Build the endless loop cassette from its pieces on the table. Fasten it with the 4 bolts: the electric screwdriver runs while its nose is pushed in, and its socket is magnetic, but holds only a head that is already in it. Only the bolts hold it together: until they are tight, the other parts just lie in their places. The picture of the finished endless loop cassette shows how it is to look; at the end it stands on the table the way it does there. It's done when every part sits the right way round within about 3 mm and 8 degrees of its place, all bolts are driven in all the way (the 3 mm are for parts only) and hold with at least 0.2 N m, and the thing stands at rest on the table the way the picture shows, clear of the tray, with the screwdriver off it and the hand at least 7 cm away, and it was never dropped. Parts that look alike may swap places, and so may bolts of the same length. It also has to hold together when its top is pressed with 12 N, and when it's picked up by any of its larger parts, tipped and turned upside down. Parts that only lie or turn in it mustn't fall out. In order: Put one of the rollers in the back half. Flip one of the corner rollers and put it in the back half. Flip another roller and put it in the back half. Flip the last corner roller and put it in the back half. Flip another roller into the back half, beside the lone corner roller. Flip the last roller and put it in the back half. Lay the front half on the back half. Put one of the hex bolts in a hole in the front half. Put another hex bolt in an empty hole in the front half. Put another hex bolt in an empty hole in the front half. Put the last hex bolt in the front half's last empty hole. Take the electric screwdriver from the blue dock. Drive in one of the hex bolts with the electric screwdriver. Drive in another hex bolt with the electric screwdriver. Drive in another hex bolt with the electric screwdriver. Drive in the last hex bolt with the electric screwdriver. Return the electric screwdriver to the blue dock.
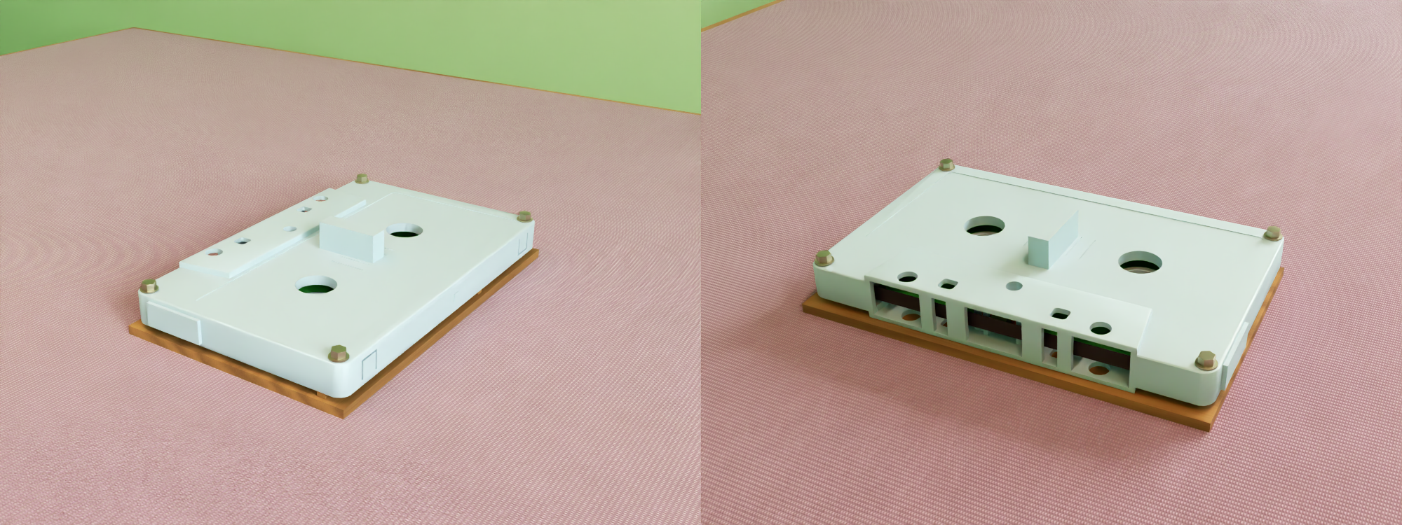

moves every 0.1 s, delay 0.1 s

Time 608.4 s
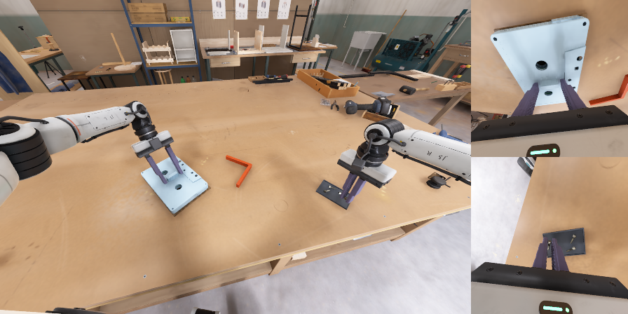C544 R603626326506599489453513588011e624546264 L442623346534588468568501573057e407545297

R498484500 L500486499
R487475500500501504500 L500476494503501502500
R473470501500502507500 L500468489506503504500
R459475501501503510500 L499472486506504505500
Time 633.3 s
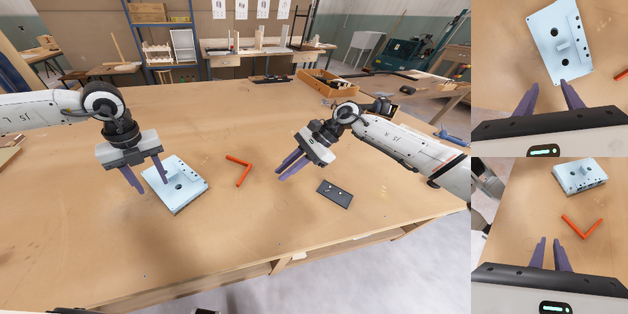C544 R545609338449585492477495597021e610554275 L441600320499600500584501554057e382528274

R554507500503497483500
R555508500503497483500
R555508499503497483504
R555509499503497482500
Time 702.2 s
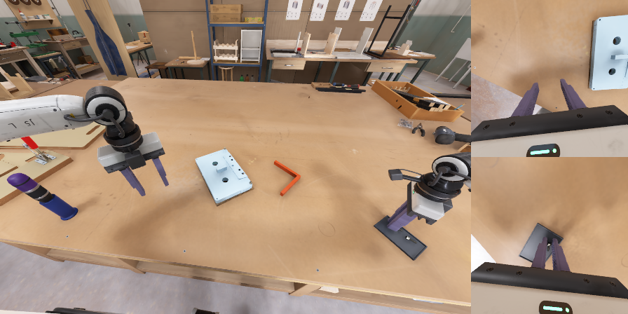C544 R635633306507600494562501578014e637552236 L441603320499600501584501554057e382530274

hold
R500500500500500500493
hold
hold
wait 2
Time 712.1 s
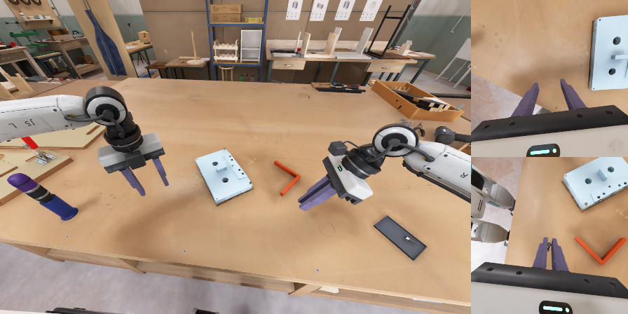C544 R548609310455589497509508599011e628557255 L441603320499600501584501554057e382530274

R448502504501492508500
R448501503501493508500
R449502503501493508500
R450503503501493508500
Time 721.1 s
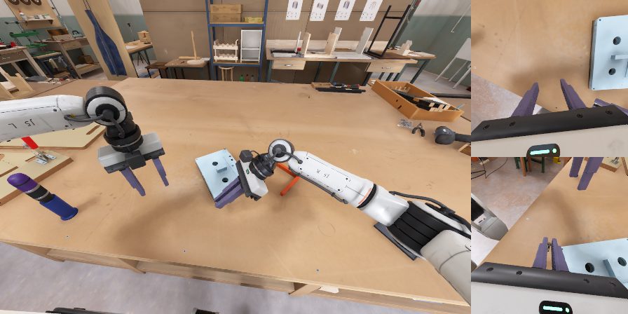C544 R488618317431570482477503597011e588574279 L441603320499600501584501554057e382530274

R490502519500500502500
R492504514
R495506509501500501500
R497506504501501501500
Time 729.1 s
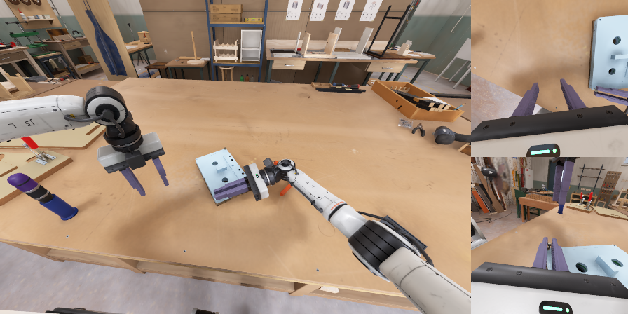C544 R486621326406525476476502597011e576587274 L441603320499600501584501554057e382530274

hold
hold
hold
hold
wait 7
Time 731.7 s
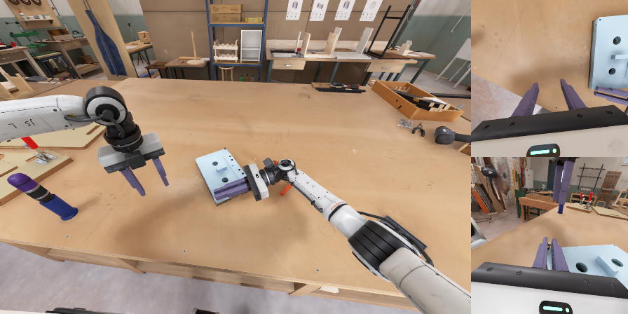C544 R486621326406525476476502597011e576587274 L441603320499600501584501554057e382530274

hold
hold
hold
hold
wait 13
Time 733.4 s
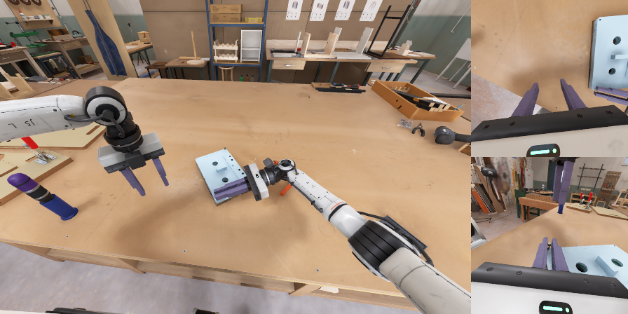C544 R486621326406525476476502597011e576587274 L441603320499600501584501554057e382530274

hold
hold
hold
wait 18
R501500500500500500514
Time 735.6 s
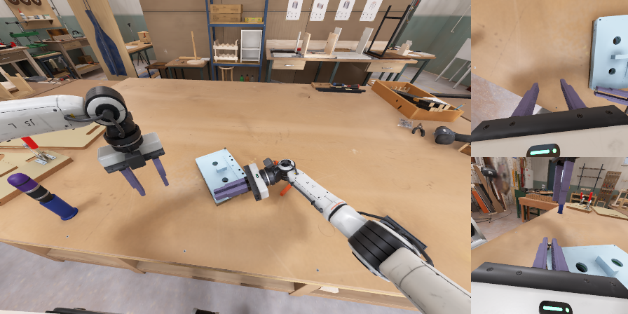C544 R486621326406525476476502597011e576587274 L441603320499600501584501554057e382530274

R501500500500500500508
hold
hold
hold
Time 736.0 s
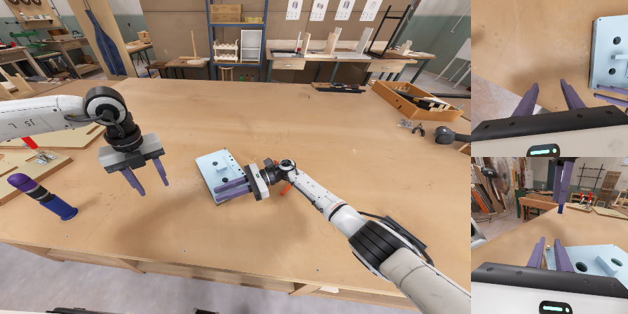C544 R486621326406525476476502597025e576587274 L441603320499600501584501554057e382530274

hold
R500498500500500499500
R502492499500500498500
R508485498500501496500
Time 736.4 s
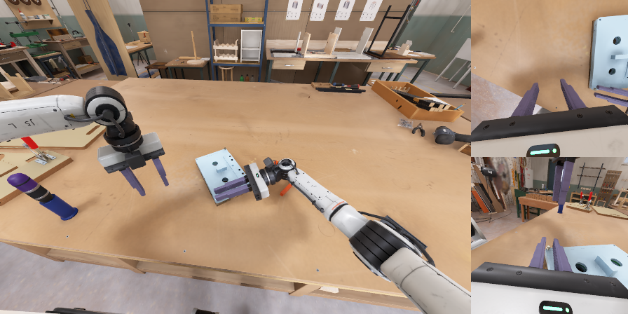C544 R486619326407527476476503597019e578587274 L441603320499600501584501554057e382530274

R524482495499502491500
R538484492498503487500
R547491490498504486500
R550496488498504486504
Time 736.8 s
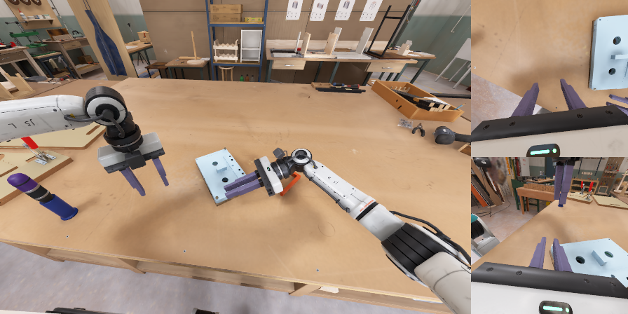C544 R501613323412542480482508598019e596583270 L441603320499600501584500554057e382530274

R552497488497503486500
R552497489497503486500
R552497490497503486500
R552497490498503486497
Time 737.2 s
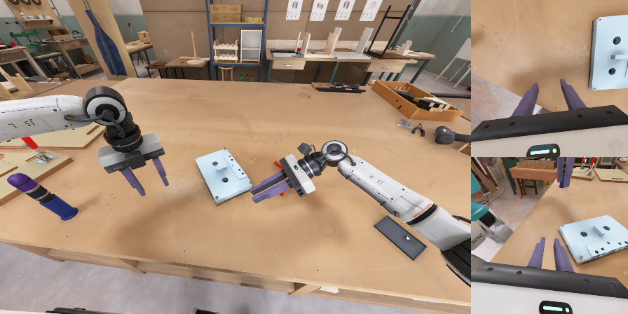C544 R521612319420558483489514598023e609577265 L441603320499600501584500554057e382530274

R552496490498504486500
R551498488497504486500
R550498488497504486500
R551499489497505486500
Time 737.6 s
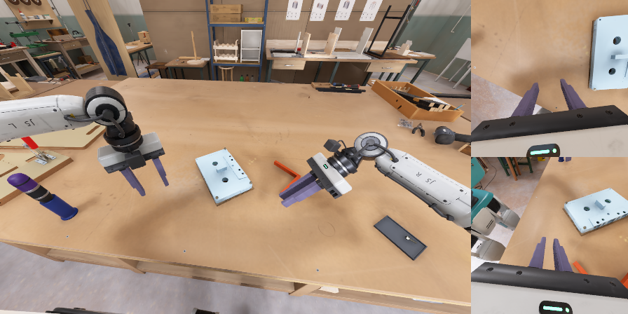C544 R546611313435575486501518598020e624566255 L441603320499600501584501554057e382530274

R552499490498505486500
R551501489498505486500
R551502489498506486500
R552504489497507486504
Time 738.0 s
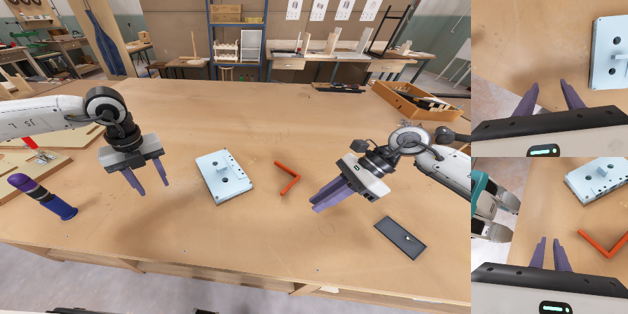C544 R566611310449585489512519597020e630560249 L441603320499600501584501554057e382530274

R553504489497507486500
R553504489498507485500
R553504489498507485500
R552504489498508486500
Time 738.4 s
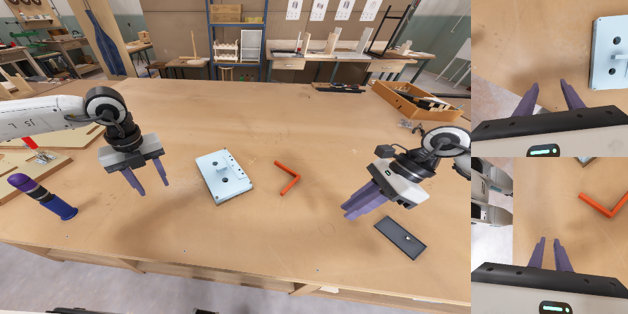C544 R590612305468594491527518595024e635555241 L441603320499600501584501554057e382530274

R552504489498508486497
R553505488499508486500
R553505487499508486500
R553506487498508486508
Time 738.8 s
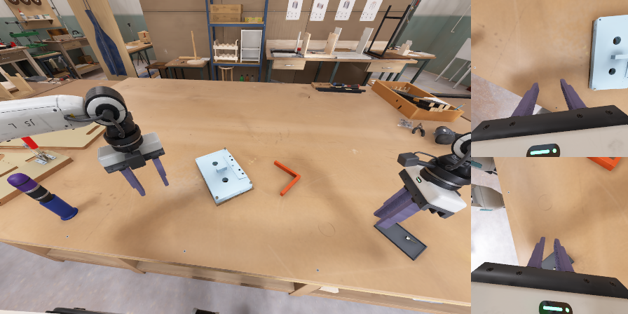C544 R616615300489599492543512589021e639550231 L441603320499600501584501554057e382530274

R553507487498508486500
R550510487499508486500
R542517490499508487500
R531522494499506489500
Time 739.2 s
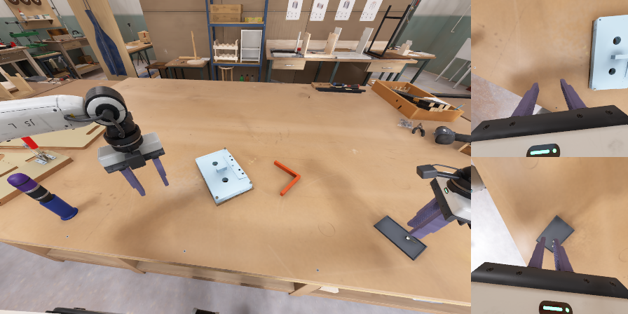C544 R635618295506599491554504584022e640548227 L441603320499600501584501554057e382530274

R517520497499504493500
R505514499
R500507500
hold
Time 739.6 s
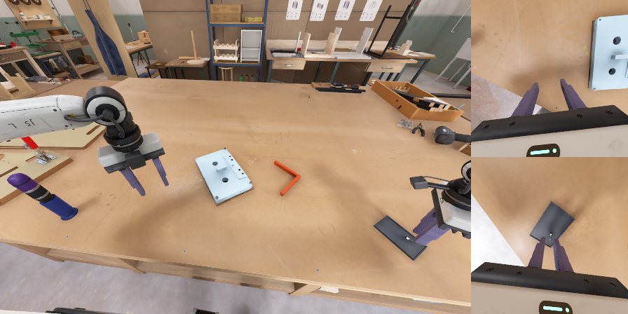C544 R642626294514598489559501581022e640550226 L441603320499600501584501554057e382530274

hold
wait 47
R499502501500500499494
R497507503e500499504
R496511503500500500492
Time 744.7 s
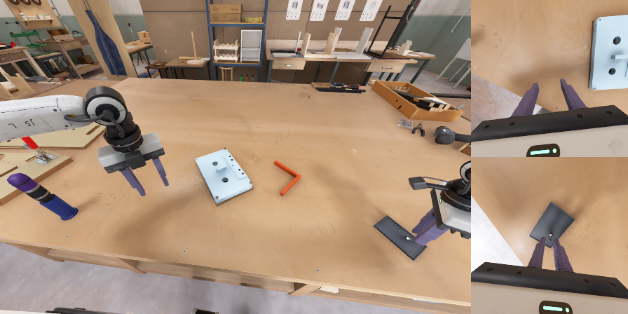C544 R641626294514598489559500581022e640550227 L441603320499600501584501554057e382530274

R498512503
R498512501
R499510501
R500506501
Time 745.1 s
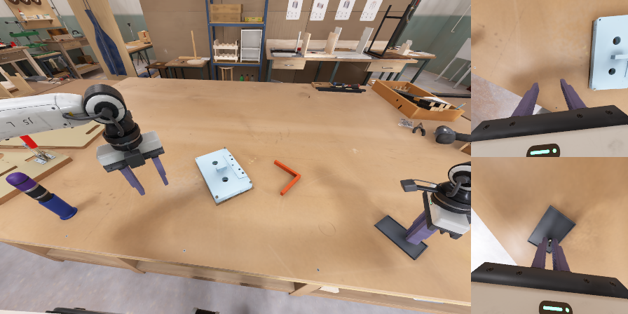C544 R640631295514598489559500581014e640550229 L441602320499600501584501554057e382530274

hold
hold
R500500500500500500493
hold
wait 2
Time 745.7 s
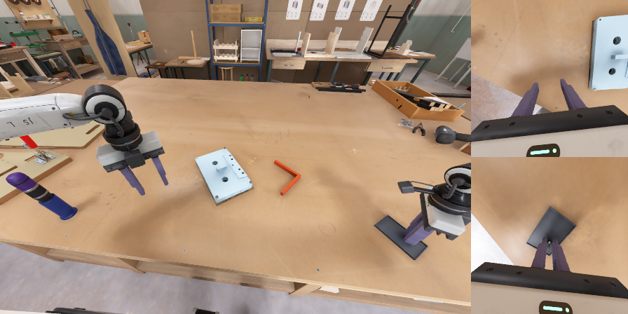C544 R640632295514598489559500581014e639550229 L441602320499600501584501554057e382530274

hold
hold
R500498500
R500493500500500500496
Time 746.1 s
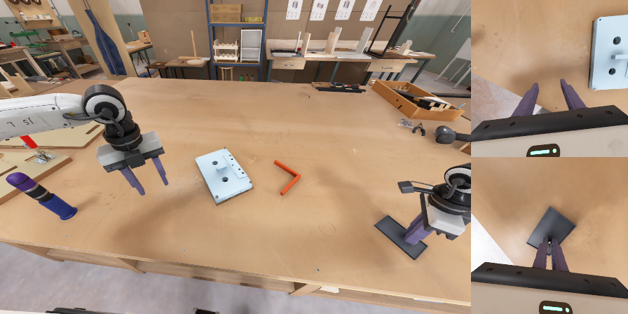C544 R640632295514598489559500581011e639550229 L441602320499600501584501554057e382530274

R500484500
R500474500
R500469500
R500469499
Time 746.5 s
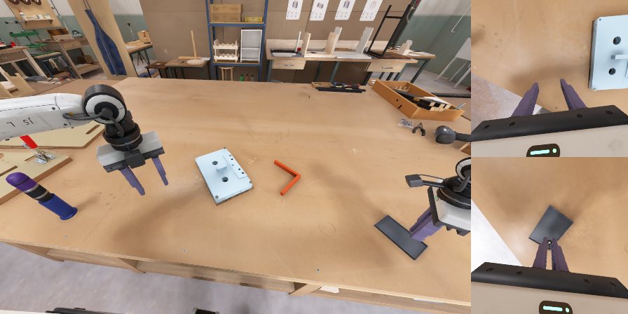C544 R640622295514598490559500581011e640548228 L441602320499600501584501554057e382530274

R500474499
R501483500
R501491500
hold
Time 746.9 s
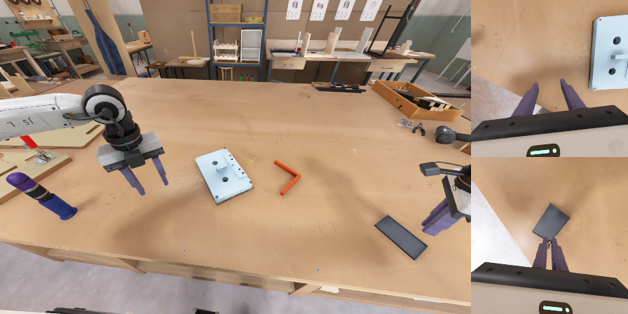C544 R640614295514598490559500581011e640546227 L441602320499600501584501554057e382530274

hold
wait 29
B500500501
R498500503 L497500499500499500500 B500500509
R493500511500498500500 L491500495500498500500 B500500524
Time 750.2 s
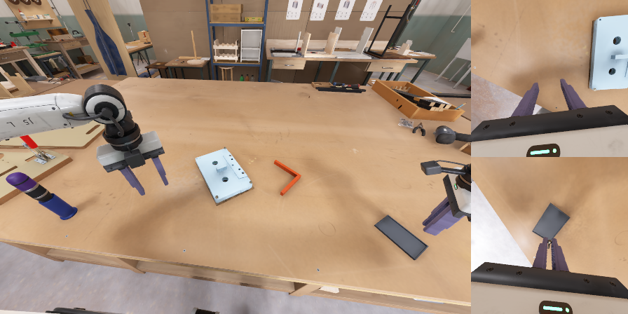C544 R640613295514598489559500581011e640546227 L441602320499600501584501554057e382530274

R486499522500495500500 L483500490500496500500 B500500540
R480499528500494499500 L477500487500494500500 B500500554
R480500528500494499500 L477500486500494500500 B500500563
R484500522500495499500 L482500488500495500500 B500500566
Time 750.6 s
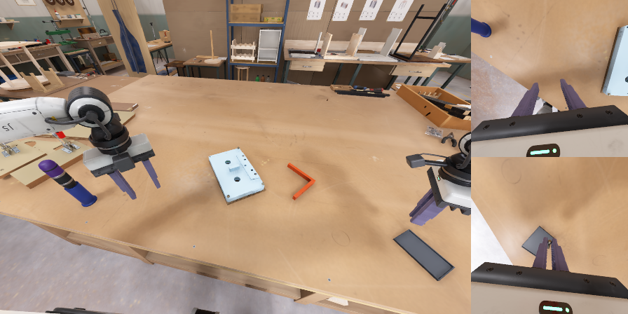C544 R635613303514598490554500584011e638548235 L434602316499600501581501559057e377531267

R490500514500497500500 L489500492500497500500 B500500564
L497500497 B500500559
R504500495501501500500 L504500503500501500500 B500500549
R511500486501503500500 L511500508500503500500 B500500534
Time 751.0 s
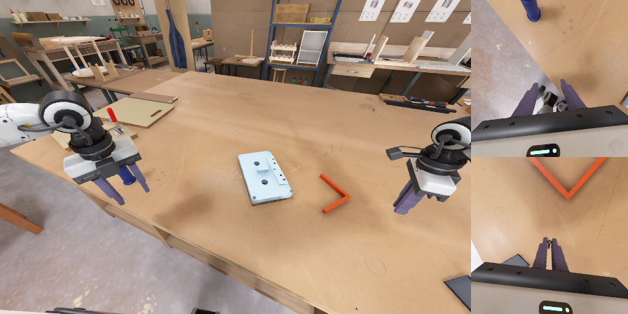C544 R630613310515598490550501587011e636550242 L429602312499600501578500563057e374533261

R517501477500505501500 L519500512499505501500 B500500517
R520501471500506501500 L524500514499506501500e516490526
R519500473500505500500 L523500513500506500500
R512500480500504500500 L515499509501504500500
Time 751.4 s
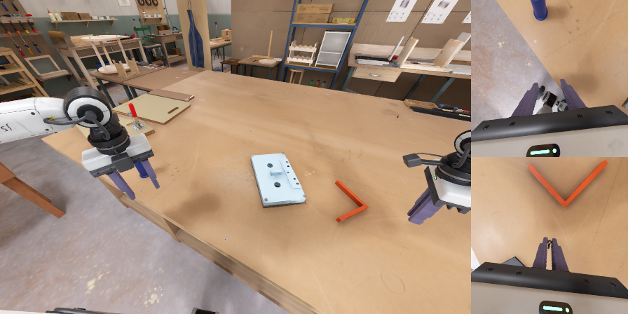C544 R637613301515598490556500583011e639548233 L436602317499600500582501557057e379530269

R505499490 L507500504
R502500497 L502500502
L501500501
hold
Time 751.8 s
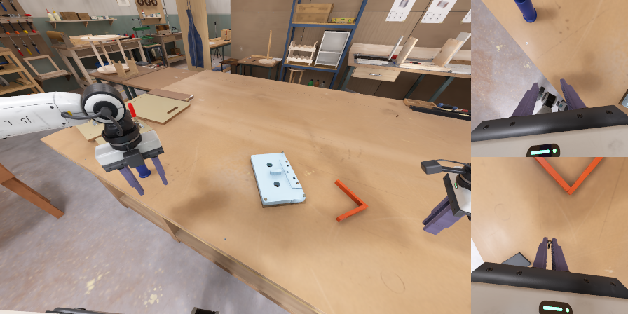C544 R640613295514598490558500581011e640546227 L441601320499600501584501555057e382529274

R500500499
L500500500
hold
hold
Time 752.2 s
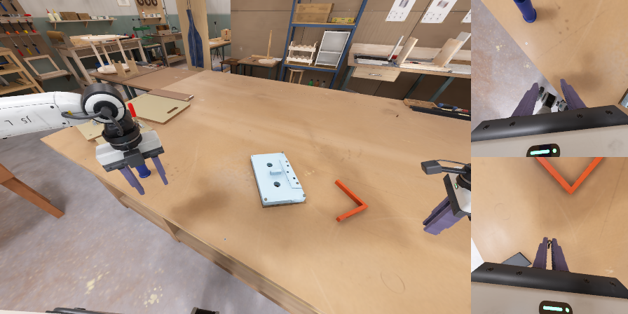C544 R640613295514598489558500581011e640546227 L441601320499600501584501555057e382529274

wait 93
R499500502 L499500501
R493499507501500502500 L497499504502499502500
R485498513502500504500 L494497508504497504500
R474497522503499507500 L489496515508496507500
R465496529504499509500 L484496521510495509500
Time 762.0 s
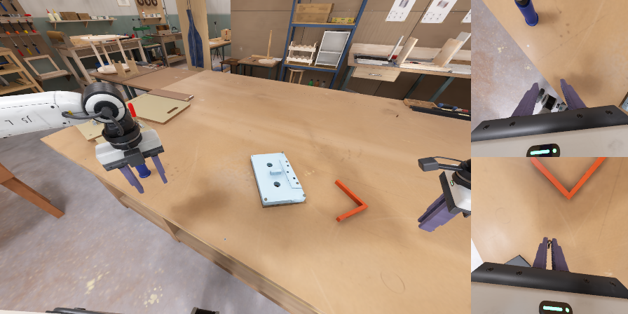C544 R637613298511599491559501581011e640547229 L439601321496600504583501556057e382528274

R460495533505499510500 L481496524511494510500
R459496534505499510500 L480495524512493511504
R458496535505499510500 L481495524512493511500
R458496536505500511500 L482496523512493511500
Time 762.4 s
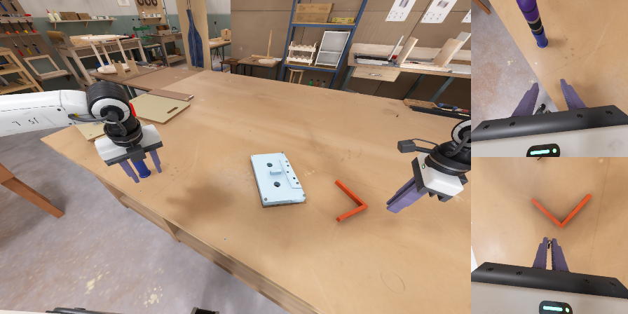C544 R620611312497600497557504582011e637550240 L431599331480596519577504564057e383527276

R458496536506500510500 L481497522512493511500
R458497536506500510500 L480496522513494511505
R458497535506500510500 L480497522513494511500
R458498534506500509500 L481497522512493511497e509498510
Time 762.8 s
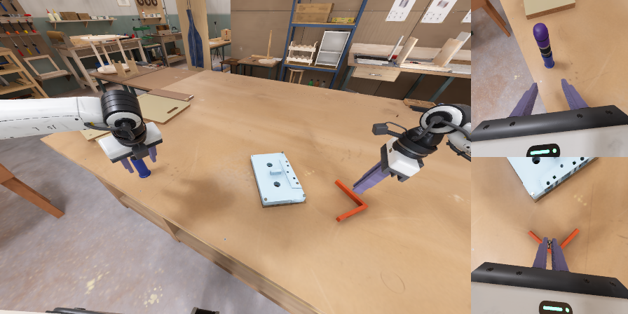C544 R602609327482598504556507583011e631554251 L423597341462587532569503572062e386527279

R459498535506500509500 L482498520511494510500
R459499535506500509500 L485499517510495509500
R459499536506500508500 L490500512507496506500
R460500537507501507500 L494499508504498504500
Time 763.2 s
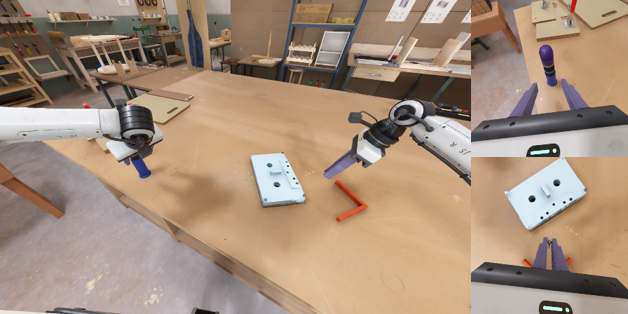C544 R581609344466593512554508584011e620558265 L414597350445572542561501579062e390527283

R461500537507501507500
R462501536507501507500
R462502536507502506500
R462503537507503505500
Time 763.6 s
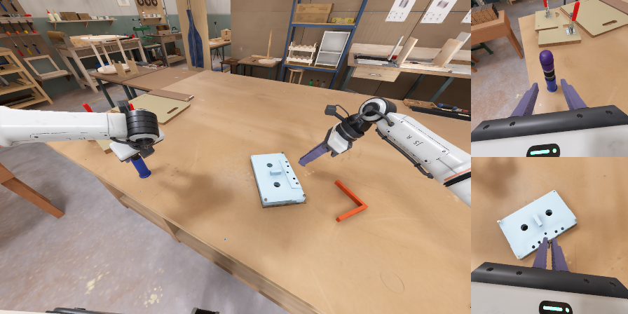C544 R565609358458588520554507584011e612559272 L413596352443570543560500580059e391528284

R462504536507503505500
R461505535507502505500
R461506535507502505500
R461507535507503505500
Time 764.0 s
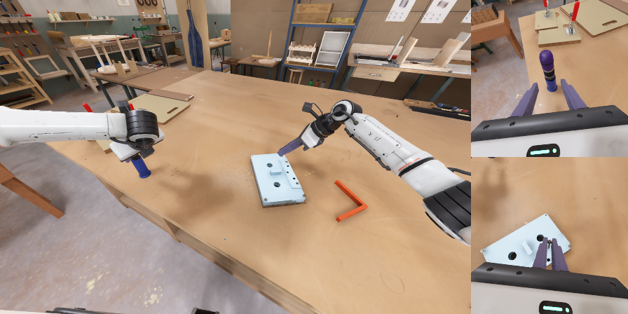C544 R548611373451582529556504582011e598561280 L413596352443570543560500580059e391528284

R464509534507503504500
R470511530506503504500
R482511519504502503500
R493510508503502501500
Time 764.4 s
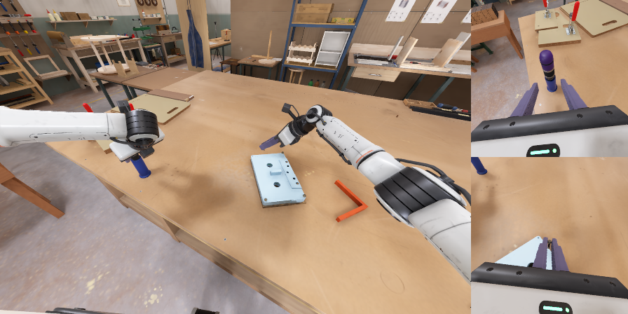C544 R531615388446575538559501581011e577560288 L413596352443570543560500580059e391528284

R500506503 L500500500
hold
R500500500
hold
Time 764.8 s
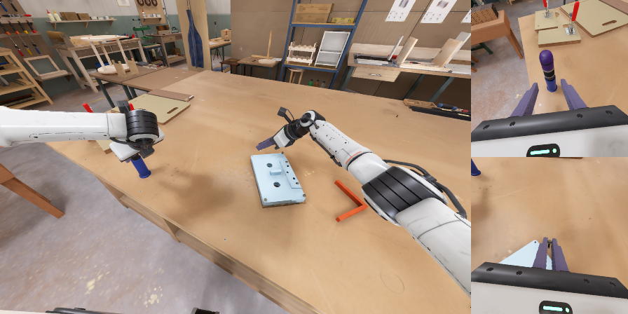C544 R530617389447574541560500580011e577561288 L413596352443570543560500580059e391528284

hold
hold
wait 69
R498501498
R493502495
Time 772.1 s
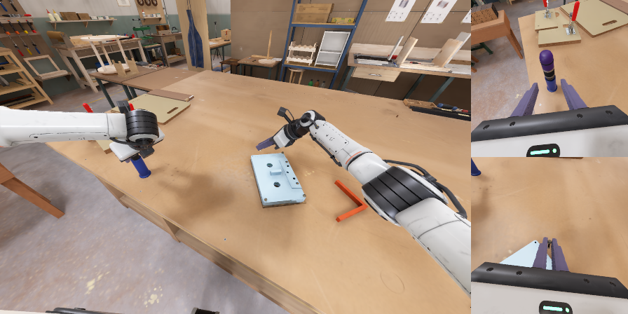C544 R530617389447574541560500580011e577561288 L413596352443570543560500580059e391528284

R488503492
R483502489
R482503488
R486506491499499501500
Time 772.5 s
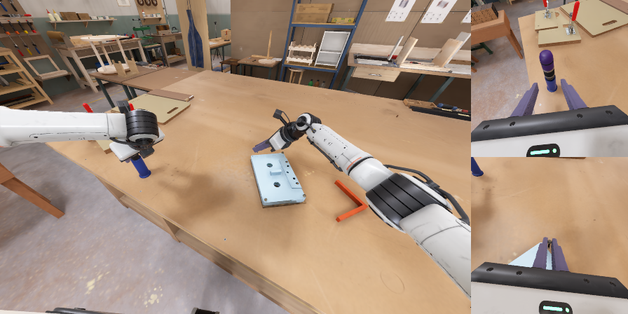C544 R524618385447574541561499580011e581566285 L413596352443570543560500580059e391528284

R491506495
R495505498
R498504500
R500503501
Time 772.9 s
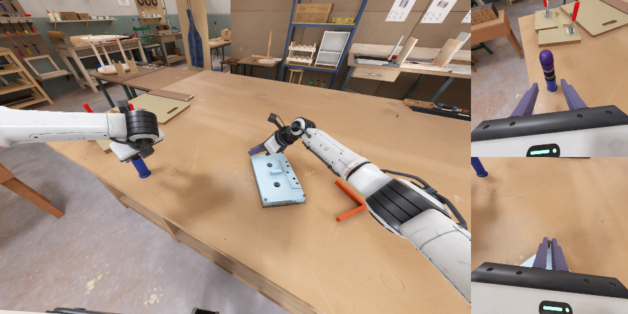C544 R521621383446574540560501580011e580567285 L413596352443570543560500580059e391528284

R500502501
R500503500
R499504500502500502500
R500503499505500506500
